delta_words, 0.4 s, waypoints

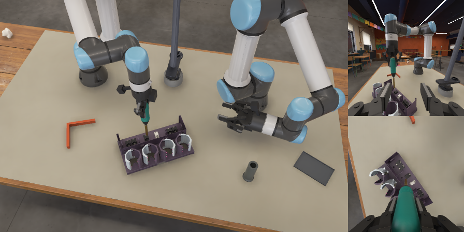R -112 997 754, 2 100 0, 27 -1 96, 36. L 201 974 728, -93 0 36, 36 1 93, 58. Camera 2011, 0 81 59, 100 0 0

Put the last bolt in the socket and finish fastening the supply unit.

R left 1 down 26 tipaway 0 close 9 L right 0 tipaway 0
